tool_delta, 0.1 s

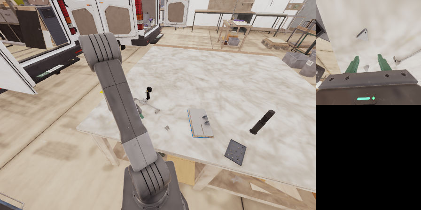R -112 660 546, 42 91 1, -5 1 100, 56. Base. Camera 736, 0 68 73, 100 0 0

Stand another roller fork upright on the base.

R518496495512488523500 B500500500
